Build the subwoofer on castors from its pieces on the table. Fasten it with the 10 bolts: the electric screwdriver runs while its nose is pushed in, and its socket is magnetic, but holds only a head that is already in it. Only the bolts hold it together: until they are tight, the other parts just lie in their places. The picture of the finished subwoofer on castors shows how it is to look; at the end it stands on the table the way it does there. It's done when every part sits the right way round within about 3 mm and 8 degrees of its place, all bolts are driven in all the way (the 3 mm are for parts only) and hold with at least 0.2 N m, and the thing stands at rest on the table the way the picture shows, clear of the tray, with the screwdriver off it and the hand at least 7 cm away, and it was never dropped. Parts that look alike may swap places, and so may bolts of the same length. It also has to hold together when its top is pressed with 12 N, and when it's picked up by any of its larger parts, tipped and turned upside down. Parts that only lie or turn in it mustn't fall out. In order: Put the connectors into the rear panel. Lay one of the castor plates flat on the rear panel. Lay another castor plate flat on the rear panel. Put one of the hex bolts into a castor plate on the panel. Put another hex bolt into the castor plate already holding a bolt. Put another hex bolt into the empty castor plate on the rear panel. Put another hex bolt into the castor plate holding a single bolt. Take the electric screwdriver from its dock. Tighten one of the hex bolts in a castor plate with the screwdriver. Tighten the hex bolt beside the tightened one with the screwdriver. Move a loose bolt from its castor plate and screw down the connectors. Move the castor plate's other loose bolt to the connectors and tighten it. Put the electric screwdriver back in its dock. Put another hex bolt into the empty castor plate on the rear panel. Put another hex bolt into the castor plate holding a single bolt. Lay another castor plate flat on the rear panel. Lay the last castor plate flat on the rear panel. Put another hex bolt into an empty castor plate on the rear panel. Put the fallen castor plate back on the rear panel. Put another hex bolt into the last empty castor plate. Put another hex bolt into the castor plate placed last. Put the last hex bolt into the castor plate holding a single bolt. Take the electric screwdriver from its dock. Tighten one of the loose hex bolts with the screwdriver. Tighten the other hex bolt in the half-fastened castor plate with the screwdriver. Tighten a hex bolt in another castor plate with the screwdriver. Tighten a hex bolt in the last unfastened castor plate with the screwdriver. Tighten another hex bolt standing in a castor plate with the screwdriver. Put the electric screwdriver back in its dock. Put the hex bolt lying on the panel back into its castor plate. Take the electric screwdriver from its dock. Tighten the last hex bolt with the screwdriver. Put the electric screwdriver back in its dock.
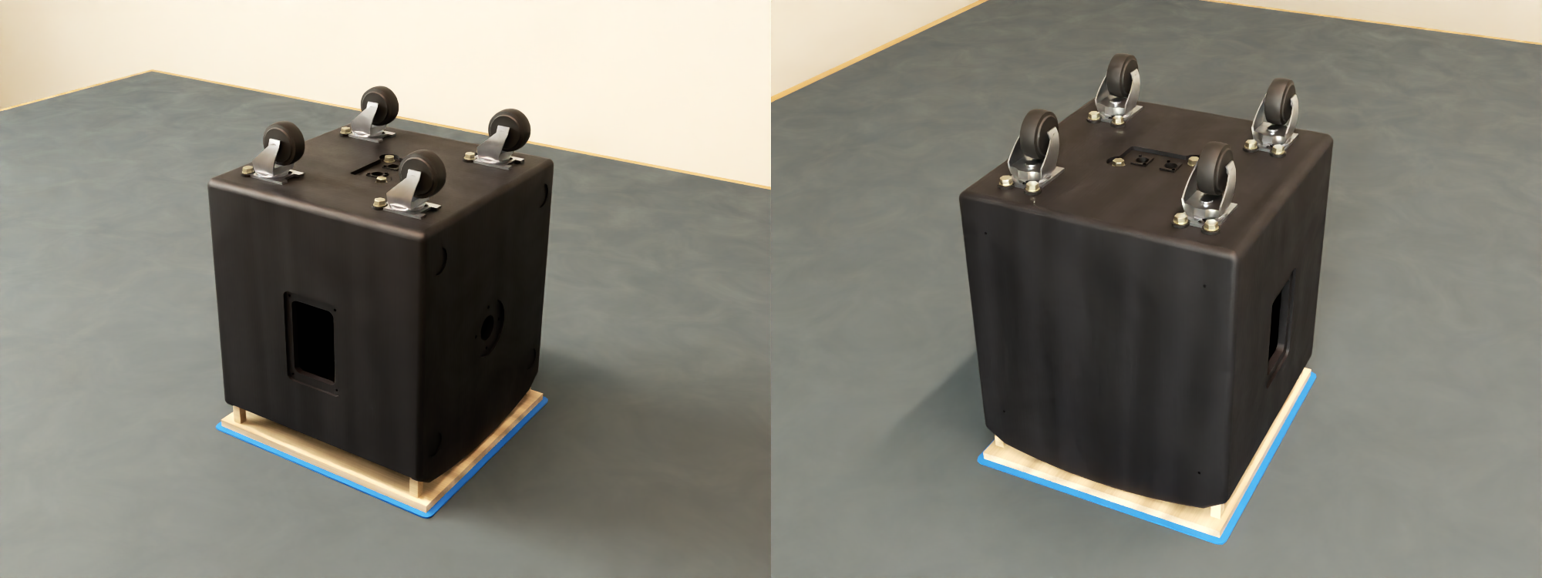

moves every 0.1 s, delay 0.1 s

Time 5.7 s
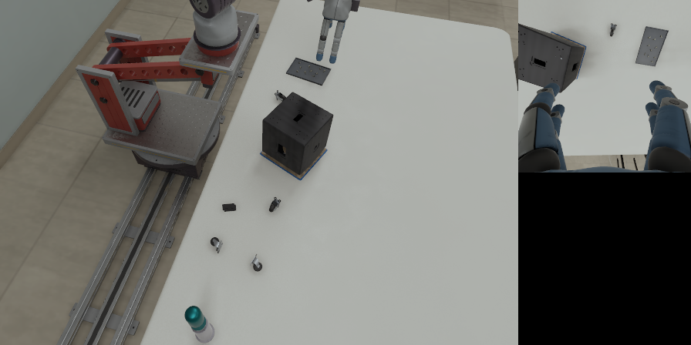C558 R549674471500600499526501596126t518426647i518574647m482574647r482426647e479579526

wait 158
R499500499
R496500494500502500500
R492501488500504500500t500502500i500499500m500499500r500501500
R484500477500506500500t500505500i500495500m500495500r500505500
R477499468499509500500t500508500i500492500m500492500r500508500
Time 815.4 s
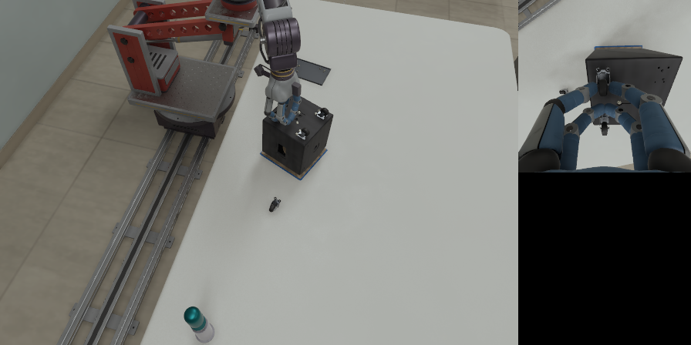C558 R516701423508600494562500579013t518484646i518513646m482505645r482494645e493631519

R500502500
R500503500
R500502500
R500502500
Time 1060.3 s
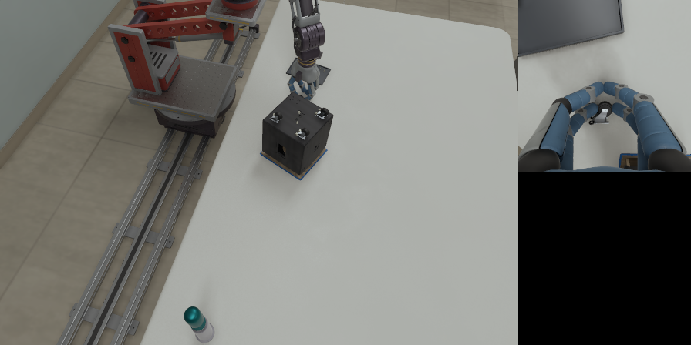C558 R538747491503600503581500442000t519493646i518505646m482518646r482482647e510610542

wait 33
R499499500502500499500
R499497500503499498500
R498494498507500495500
R497491498511500492500
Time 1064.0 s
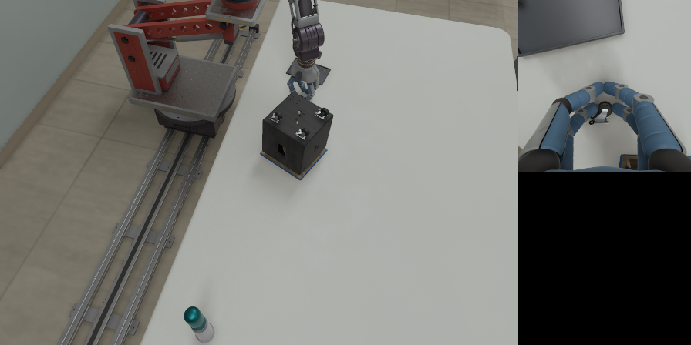C558 R537746491504600506581500442000t519493646i518505646m482518646r482482647e509610542

R497491497515500489500
R498492497517499487500
R498494495520500485500
R497495495523500483500
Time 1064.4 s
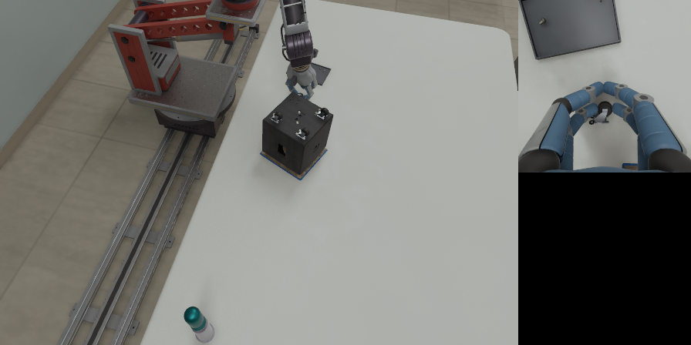C558 R537743491518595525582500442000t519493646i518505646m482518646r482482647e504614536

R497496494523500483500
R496496495522500484500
R496498496521500484500
R497499496521500484500
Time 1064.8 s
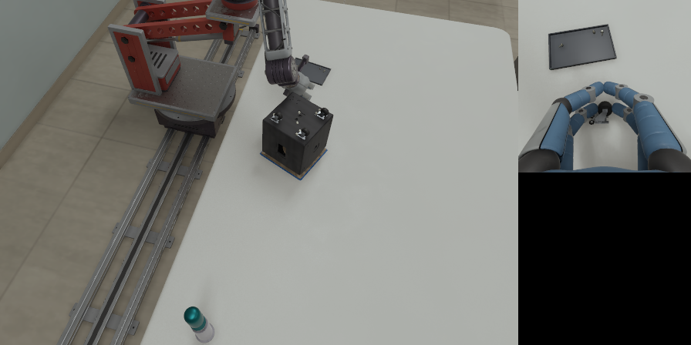C558 R536740490537576553582500442000t519493646i518505646m482518646r482482647e497628524

R497501496522500484500
R497502496521500485500
R498503497517500488500
R499501498511500492500
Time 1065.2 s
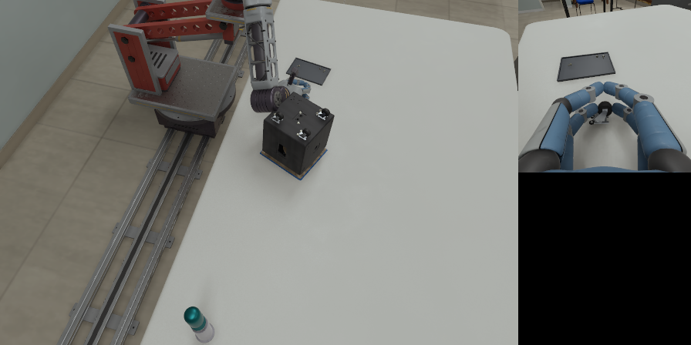C558 R535739488551547572582500442000t519493646i518505646m482518646r482482647e492647514

hold
R500501500502500499500
hold
hold
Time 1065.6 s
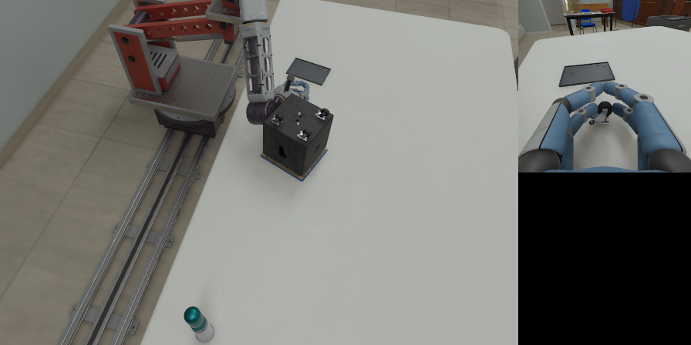C558 R535738488554536576582499442000t519493646i518505646m482518646r482482647e491654511

hold
hold
R500501500
R499502499
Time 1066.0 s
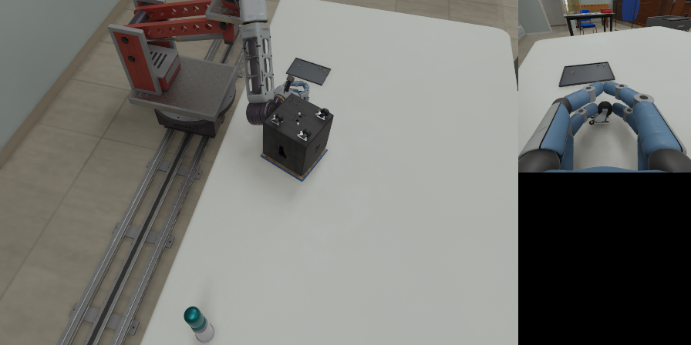C558 R535739488554536576582500442000t519493646i518505646m482518646r482482647e491654511

hold
R500502500
R501502500
R501503500
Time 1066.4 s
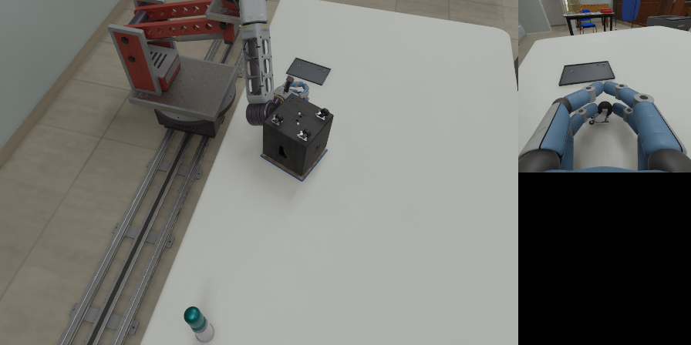C558 R535739488554536576582500442000t519493646i518505646m482518646r482482647e491655511

R500502500
R500502500
R500500500
hold
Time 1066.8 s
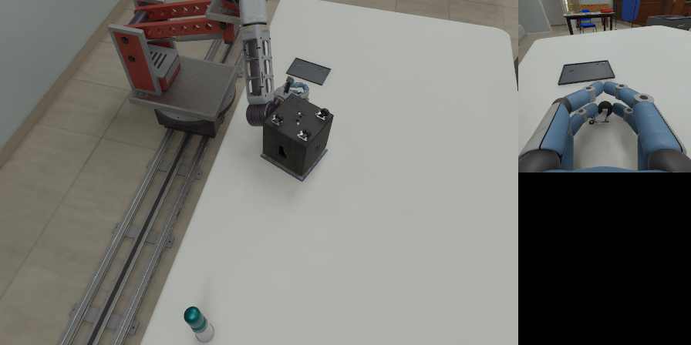C558 R535740488554536576582500442000t519493646i518505646m482518646r482482647e491656511

hold
hold
hold
hold
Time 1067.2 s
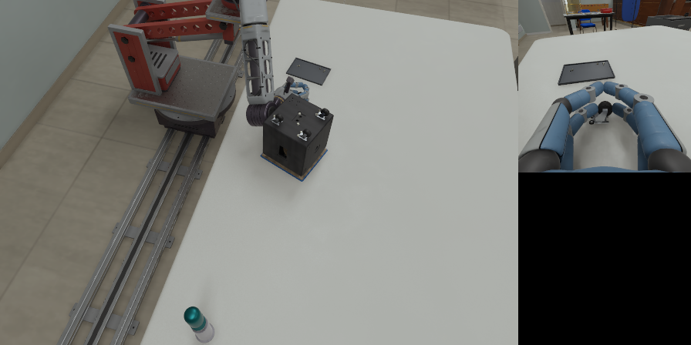C558 R535740488554536576582500442000t519493646i518505646m482518646r482482647e491656511

hold
hold
R500501499
R499502499
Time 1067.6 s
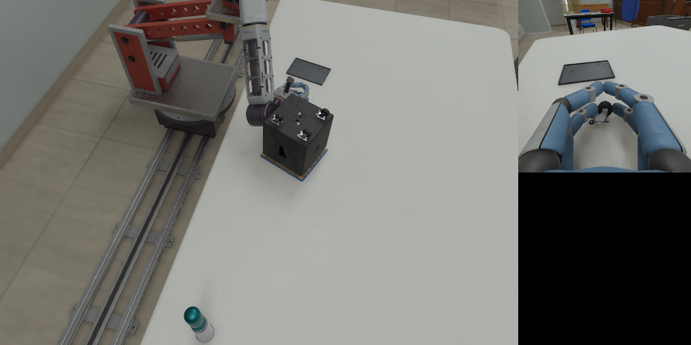C558 R535740488554536576582500442000t519493646i518505646m482518646r482482647e491656511

R499501498
R498501497
R498502496
R497502496
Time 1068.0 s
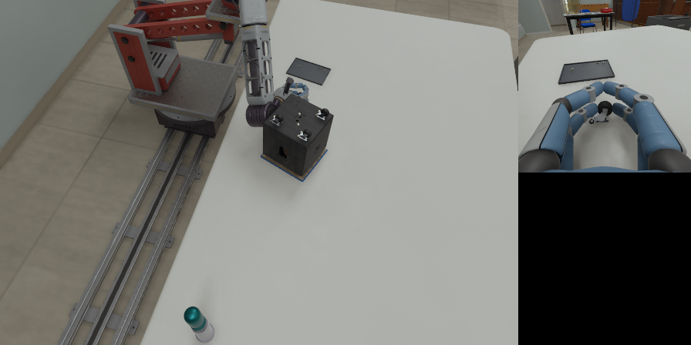C558 R534740487554536576582500442000t519493646i518505646m482518646r482482647e490657510

R497503496
R497503496
R498503496
R498502497
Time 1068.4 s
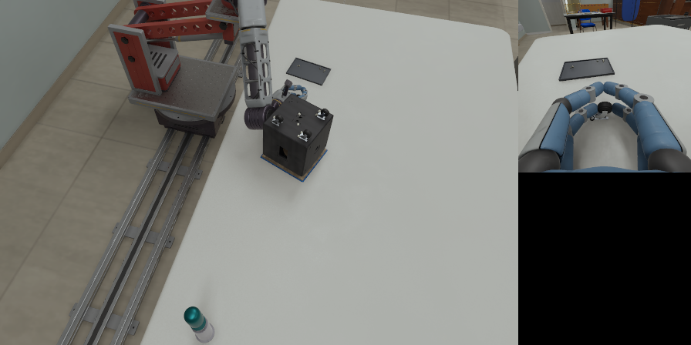C558 R533741485554536576582500442000t519493646i518505646m482518646r482482647e490659510

hold
hold
hold
hold
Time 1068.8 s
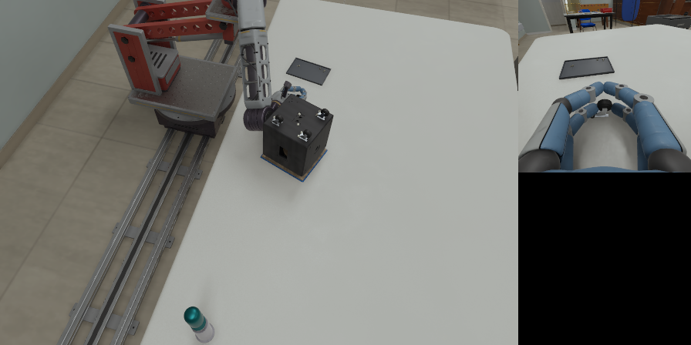C558 R533742485554536576582500442000t519493646i518505646m482517646r482482647e489660510

hold
Rt500498500i500501500m500501500r500499500
Rt500489501i500512501m500507501r500493501
Rt500484500i500521501m500511501r500488501
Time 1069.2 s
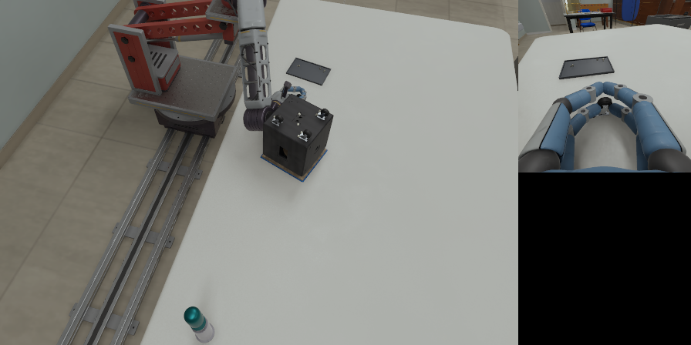C558 R533742484554536576582500442000t519493646i518503646m482514645r482486645e489660510

Rt500483500i500521501m500511501r500488501
Rt500489500
Ri500507500
Rr500499500
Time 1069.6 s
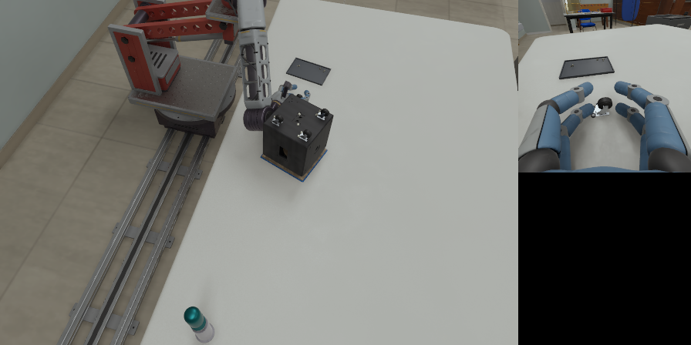C558 R533742484554536576582500442033t519475646i518524647m482525646r482474646e489660510

hold
hold
hold
hold
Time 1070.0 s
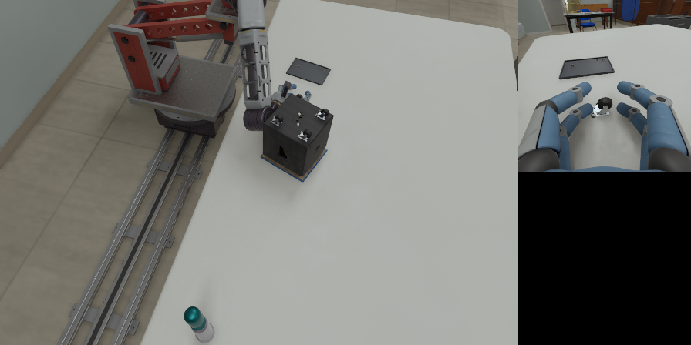C558 R533742484554536576582500442037t519473647i518526647m482526646r482473646e489660510

hold
hold
hold
hold
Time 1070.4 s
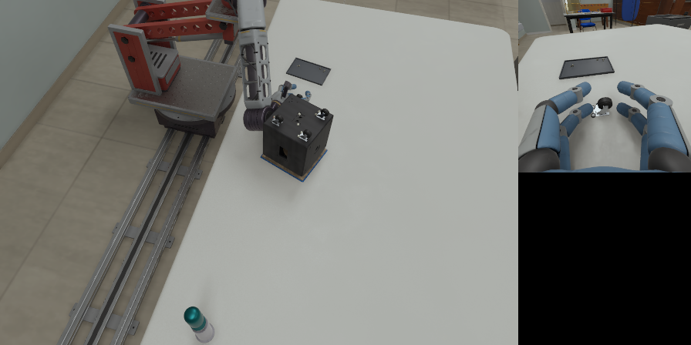C558 R533742484554536576582500442037t519473647i518526647m482526646r482473646e489660510

hold
hold
hold
hold
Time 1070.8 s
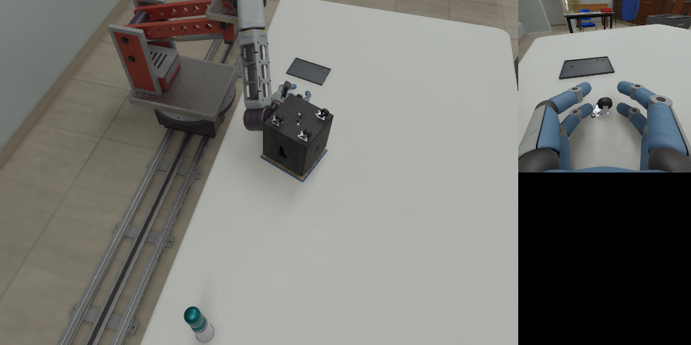C558 R533742484554536576582500442037t519473647i518526647m482526646r482473646e489660510

hold
hold
hold
hold
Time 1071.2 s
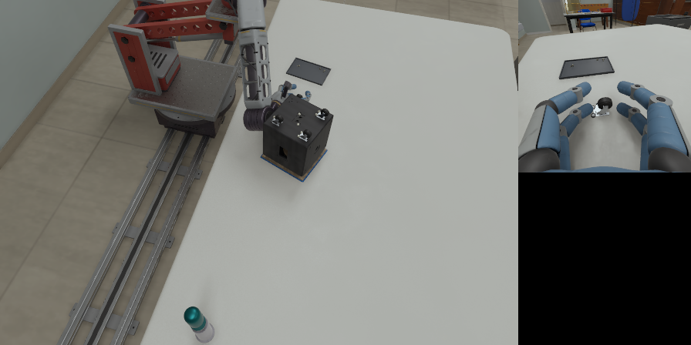C558 R533742484554536576582500442037t519473647i518526647m482526646r482473646e489660510

hold
hold
hold
hold
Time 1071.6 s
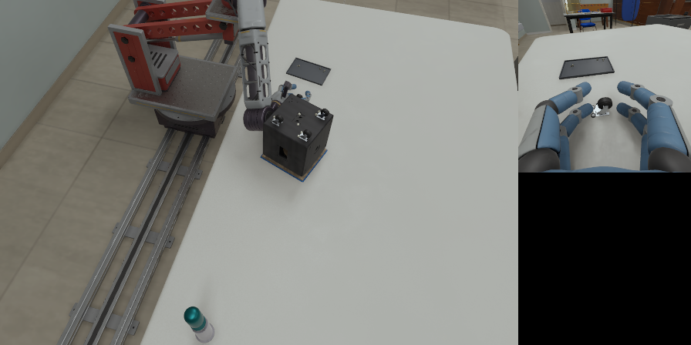C558 R533742484554536576582500442037t519473647i518526647m482526646r482473646e489660510

hold
hold
hold
hold
